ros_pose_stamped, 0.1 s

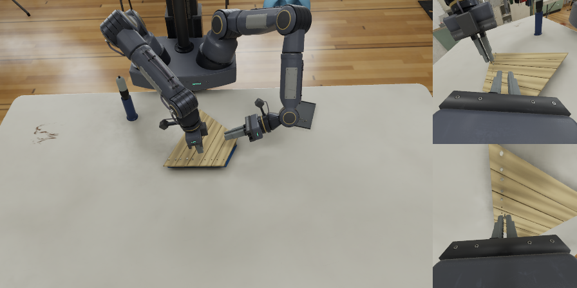R 554 86 89, -1 15 -99, -100 -9 0, 6. L 499 186 91, 9 -95 -31, -94 3 -34, 12. Base. Camera 1290 173 1011, -63 -2 -77, 1 100 -4
right_pose: {position: {x: 0.5542, y: 0.0861, z: 0.0892}, orientation: {x: -0.736, y: 0.673, z: 0.054, w: 0.051}}
right_gripper: {position: 0.0060}
left_pose: {position: {x: 0.4988, y: 0.1861, z: 0.0910}, orientation: {x: 0.488, y: -0.648, z: 0.498, w: 0.308}}
left_gripper: {position: 0.0122}
base: {forward: 0.0000, left: 0.0000, turn_left: 0.000}

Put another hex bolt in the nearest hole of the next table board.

right_pose: {position: {x: 0.5613, y: 0.0837, z: 0.0734}, orientation: {x: -0.736, y: 0.673, z: 0.053, w: 0.053}}
right_gripper: {position: 0.0000}
left_pose: {position: {x: 0.4803, y: 0.2135, z: 0.0886}, orientation: {x: 0.404, y: -0.750, z: 0.480, w: 0.211}}
base: {forward: 0.0000, left: -0.0002, turn_left: 0.000}
